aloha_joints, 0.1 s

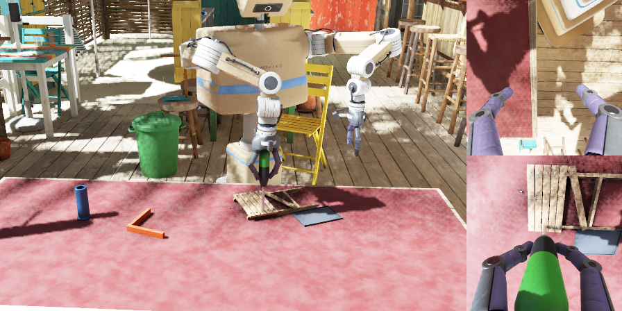R joints 104 17 -121 84 -66 16 75, 434 -213 158, -3 -2 -100, 15 99 -2, 28, tips 0 -23 146, 0 22 146. L joints 101 33 -112 115 -71 1 144, 345 236 151, 0 0 -100, -89 45 0, 100, tips 0 58 146, 0 -58 147. Torso joints 534. Base. Camera 1710 -998 828, -82 43 -37, 46 89 0
[1.759, 0.571, -1.959, 2.004, -1.245, 0.009, 2.508, 0.79, 0.000, 0.058, 0.146, 0.000, -0.058, 0.147, 1.814, 0.302, -2.115, 1.466, -1.146, 0.285, 1.304, 0.22, 0.000, -0.023, 0.146, 0.000, 0.022, 0.146, 0.534, 0.000, 0.000, 0.000]

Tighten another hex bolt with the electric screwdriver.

[1.759, 0.571, -1.959, 2.003, -1.245, 0.009, 2.507, 0.79, 0.000, 0.059, 0.146, 0.000, -0.058, 0.147, 1.808, 0.303, -2.119, 1.467, -1.137, 0.276, 1.306, 0.10, 0.000, 0.005, 0.133, 0.000, -0.017, 0.125, 0.534, 0.000, 0.000, 0.000]
